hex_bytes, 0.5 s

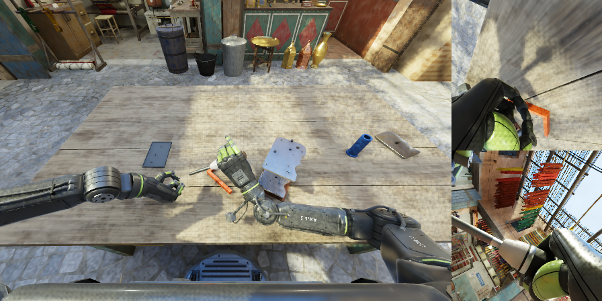R -9 407 341, -26 15 95, -55 -84 -2, 0, tips 15 43 122, 21 49 125, 4 44 121, -12 47 122, -27 89 109. L -156 479 278, 40 38 83, -48 -69 55, 0, tips 18 -39 107, 20 -52 108, 6 -45 63, -10 -43 56, -22 -41 51. Base. Head 0 50. Camera 573, 0 77 64, 100 0 0

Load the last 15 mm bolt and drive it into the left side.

800800800800800800FFF8008008008008008008008008008008008008008008007C97DD90883A7438A3FFF800800800800800800800800800800800800800800800800800800800800
